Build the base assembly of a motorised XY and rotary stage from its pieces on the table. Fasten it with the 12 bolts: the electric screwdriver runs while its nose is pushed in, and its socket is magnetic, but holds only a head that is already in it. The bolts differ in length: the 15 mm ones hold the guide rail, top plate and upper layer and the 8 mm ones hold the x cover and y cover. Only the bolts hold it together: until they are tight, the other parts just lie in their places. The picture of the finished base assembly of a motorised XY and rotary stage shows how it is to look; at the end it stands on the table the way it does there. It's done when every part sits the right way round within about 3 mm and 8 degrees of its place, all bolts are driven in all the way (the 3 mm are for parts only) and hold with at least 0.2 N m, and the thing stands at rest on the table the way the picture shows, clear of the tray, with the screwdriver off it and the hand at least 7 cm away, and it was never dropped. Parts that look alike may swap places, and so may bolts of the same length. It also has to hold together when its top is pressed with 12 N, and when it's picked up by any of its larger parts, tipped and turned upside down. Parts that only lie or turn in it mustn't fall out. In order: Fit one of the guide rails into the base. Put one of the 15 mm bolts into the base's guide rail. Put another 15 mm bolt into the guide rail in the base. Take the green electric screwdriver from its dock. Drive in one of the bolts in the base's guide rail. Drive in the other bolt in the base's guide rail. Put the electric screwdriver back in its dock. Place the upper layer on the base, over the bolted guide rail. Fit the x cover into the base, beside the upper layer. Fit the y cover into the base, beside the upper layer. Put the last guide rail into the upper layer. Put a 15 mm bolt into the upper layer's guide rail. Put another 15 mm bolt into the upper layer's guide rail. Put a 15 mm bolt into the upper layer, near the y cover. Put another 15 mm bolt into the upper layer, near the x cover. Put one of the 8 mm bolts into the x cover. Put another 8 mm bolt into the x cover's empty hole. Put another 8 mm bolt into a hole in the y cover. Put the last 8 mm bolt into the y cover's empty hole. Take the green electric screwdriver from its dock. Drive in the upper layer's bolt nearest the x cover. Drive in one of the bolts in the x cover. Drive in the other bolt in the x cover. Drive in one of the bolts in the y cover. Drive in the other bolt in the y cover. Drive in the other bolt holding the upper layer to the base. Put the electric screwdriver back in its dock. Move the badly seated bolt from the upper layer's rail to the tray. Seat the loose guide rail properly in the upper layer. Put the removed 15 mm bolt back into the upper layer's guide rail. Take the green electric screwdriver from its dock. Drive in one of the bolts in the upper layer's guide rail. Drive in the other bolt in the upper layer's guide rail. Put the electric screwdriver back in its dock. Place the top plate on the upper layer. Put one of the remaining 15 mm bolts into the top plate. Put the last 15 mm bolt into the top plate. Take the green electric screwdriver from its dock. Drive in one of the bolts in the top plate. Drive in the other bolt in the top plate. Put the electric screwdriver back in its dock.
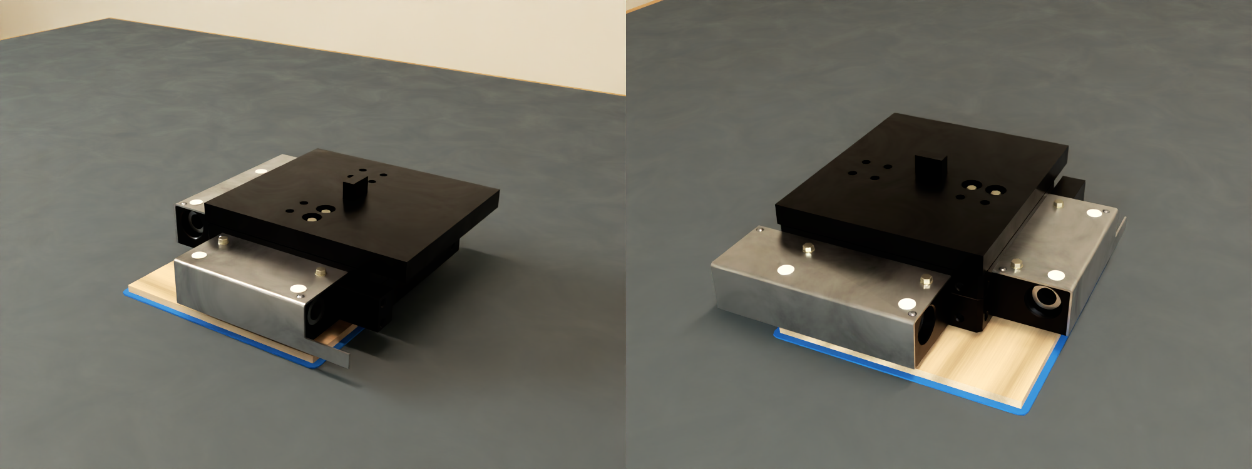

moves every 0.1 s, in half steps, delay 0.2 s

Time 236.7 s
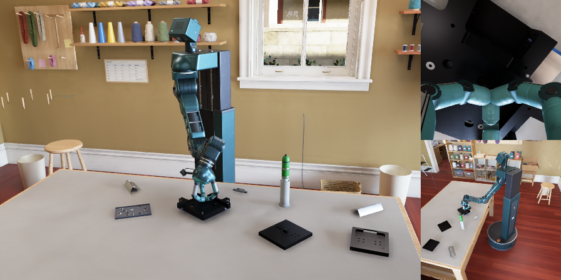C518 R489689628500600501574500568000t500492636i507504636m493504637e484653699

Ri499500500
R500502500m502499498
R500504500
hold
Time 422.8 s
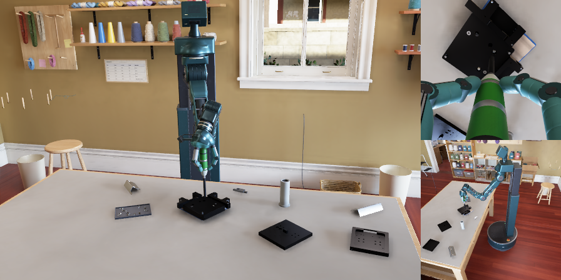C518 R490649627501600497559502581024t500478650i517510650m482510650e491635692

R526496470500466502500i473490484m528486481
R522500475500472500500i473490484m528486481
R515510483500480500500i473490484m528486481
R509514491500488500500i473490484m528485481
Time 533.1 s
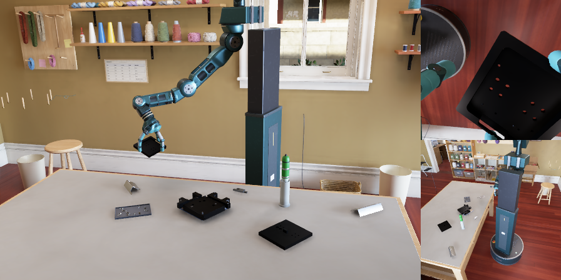C518 R422666748506599512423497563126t500445656i568539653m431540653e466592771

B508500500
B509500499
B509500499
R498498501 B509500499
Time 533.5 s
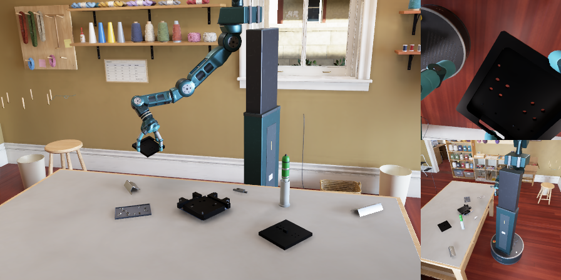C518 R420666749506599512422497563126t500445656i568539653m431540653e464592773

B510500500
R500496500 B511500500
B511500500
B511500500
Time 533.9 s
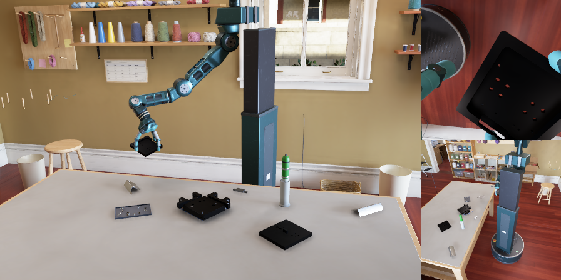C518 R417666751506599512423497563126t500445656i568539653m431540653e461592775

B511500500
B512500500
B511500500
B511500500
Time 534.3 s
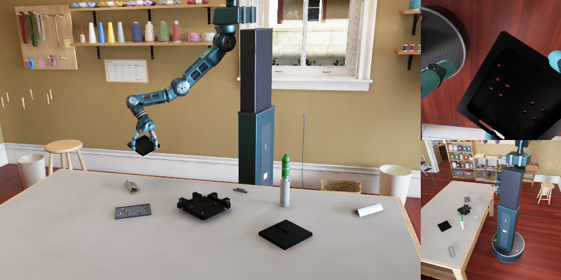C518 R413666754506599512422497563126t500445656i568539653m431540653e457592777

B511500500
B511500500
B510500500
B509500500
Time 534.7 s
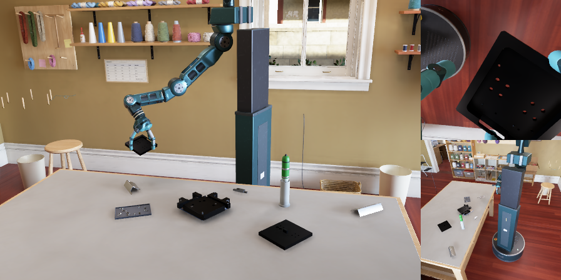C518 R409666756506599512422497563126t500445656i568539653m431540653e453592780

B509500500
B508500500
B507500500
B506500500
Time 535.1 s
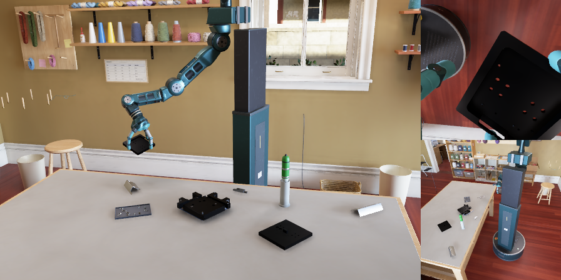C518 R406666758506599512423497563126t500445656i568539653m431540653e450592782

B506500500
B505500500
B503500500
B502500501
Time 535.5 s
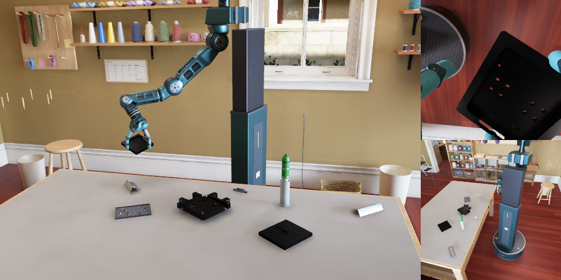C518 R403666760506599512423497563126t500445656i568539653m431540653e448592784

R502498499
B504500501
B511500500
B517500500
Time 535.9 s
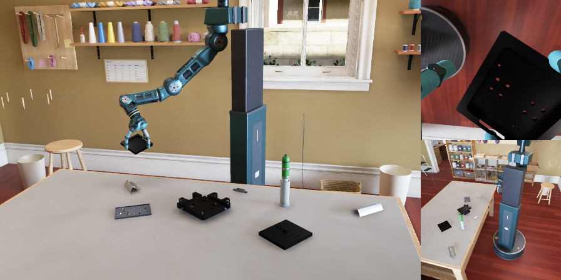C518 R403666760506599512423497563126t500445656i568539653m431540653e447592784

B514500499
R496500505 B508500501
R501496497 B504500506
R509494483501498502500 B506500514
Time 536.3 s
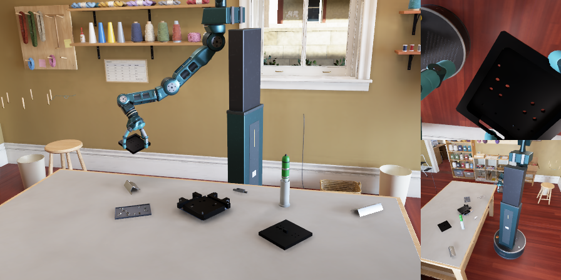C518 R398666763506599512422497563126t500445656i568539653m431540653e443592787

R512494473501494502500 B509501521
R508498473501494502500 B513501528
R503502476500494500500 B517501534
R506502477500494500500 B520501540
